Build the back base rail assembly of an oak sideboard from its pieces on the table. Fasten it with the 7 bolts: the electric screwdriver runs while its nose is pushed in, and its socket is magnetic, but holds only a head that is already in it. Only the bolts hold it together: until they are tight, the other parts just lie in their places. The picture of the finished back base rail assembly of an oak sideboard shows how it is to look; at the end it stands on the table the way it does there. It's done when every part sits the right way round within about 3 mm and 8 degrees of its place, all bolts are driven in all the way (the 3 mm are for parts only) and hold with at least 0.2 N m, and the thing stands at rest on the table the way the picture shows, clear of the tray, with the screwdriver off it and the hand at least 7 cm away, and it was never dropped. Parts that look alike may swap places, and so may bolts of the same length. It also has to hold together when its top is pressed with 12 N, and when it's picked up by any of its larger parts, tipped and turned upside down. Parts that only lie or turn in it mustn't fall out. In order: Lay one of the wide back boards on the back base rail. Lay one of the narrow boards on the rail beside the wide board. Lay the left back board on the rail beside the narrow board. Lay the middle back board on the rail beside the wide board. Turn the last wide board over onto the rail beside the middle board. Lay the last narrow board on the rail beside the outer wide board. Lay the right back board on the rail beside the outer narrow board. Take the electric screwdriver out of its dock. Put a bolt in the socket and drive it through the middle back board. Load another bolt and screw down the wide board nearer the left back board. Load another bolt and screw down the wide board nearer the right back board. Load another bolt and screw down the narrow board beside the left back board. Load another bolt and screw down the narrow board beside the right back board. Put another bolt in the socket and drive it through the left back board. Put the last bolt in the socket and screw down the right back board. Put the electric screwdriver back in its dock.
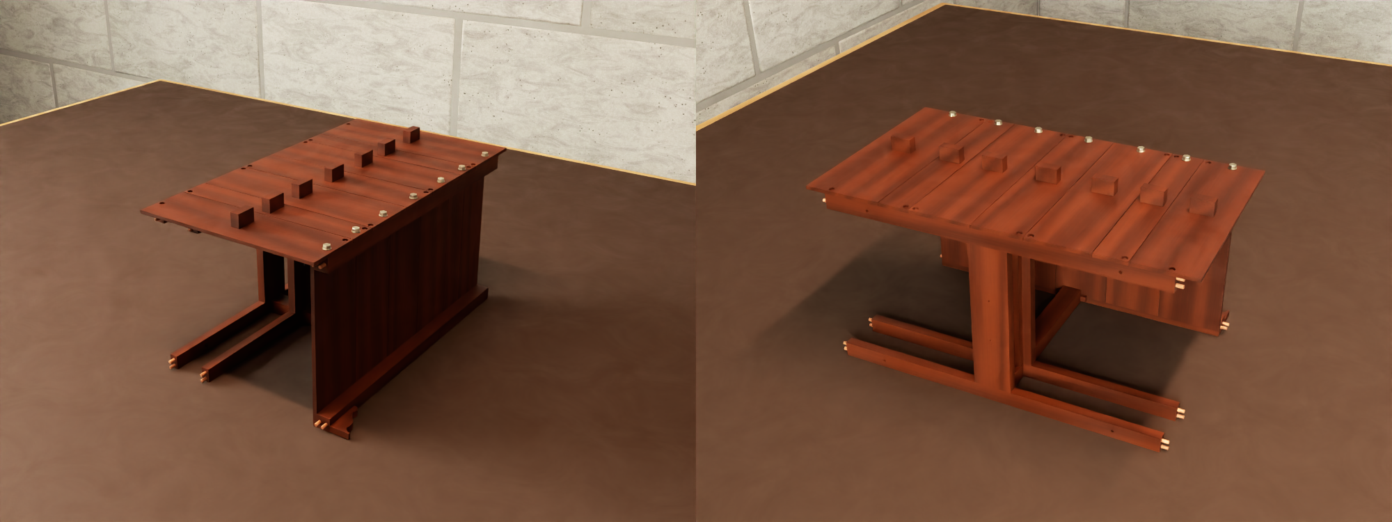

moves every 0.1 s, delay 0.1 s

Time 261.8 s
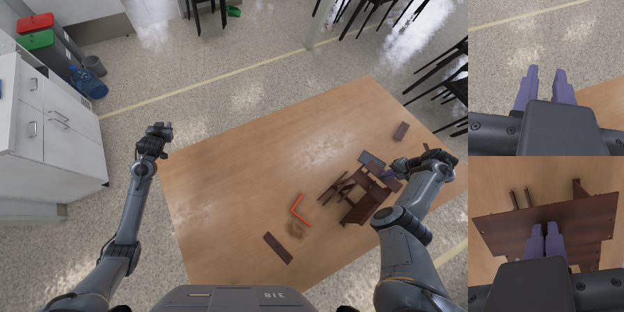C568 R680686306500600501563501422007e612621250 L418658359492561579599514500022e408646226 E500568

R500505501
R500508501
R500509500
R500510500
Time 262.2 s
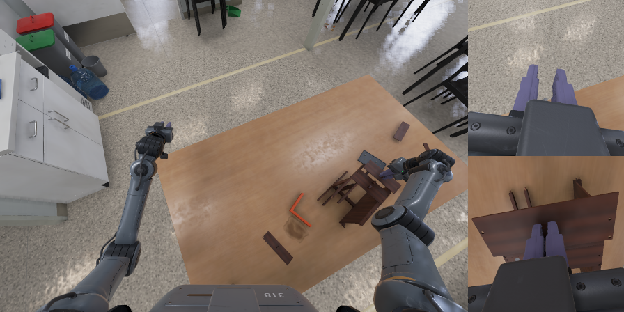C568 R680689306500600501563501422007e612620250 L418658359492561579599514500022e408646226 E500568

R500509500
R501506501
R501503501
hold
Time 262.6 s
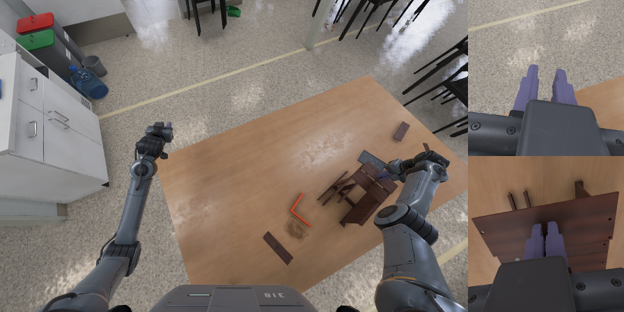C568 R680692306500600501563501422007e613618251 L418658359492561579599514500022e408646226 E500568

R500500500
hold
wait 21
R500501500
R500501500500500501500
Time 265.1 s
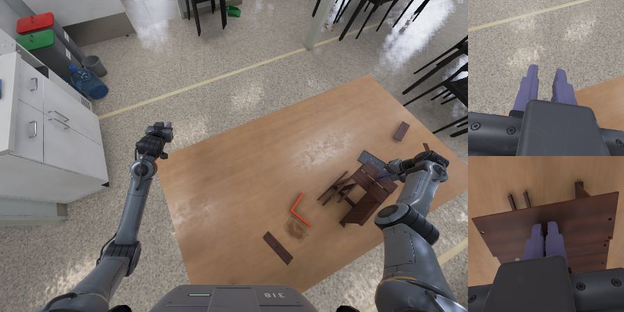C568 R680692306500600501563501422007e613618251 L418658359492561579599514500022e408646226 E500568

R500501500
R500501500
hold
R500501500
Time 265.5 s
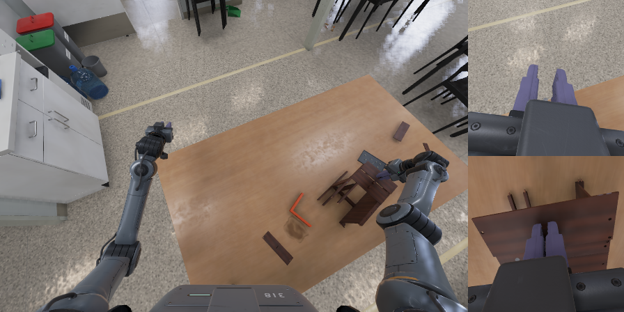C568 R680693306500600501563501422007e614617251 L418658359492561579599514500022e408646226 E500568

R501501500
R500501500
R499503500
hold
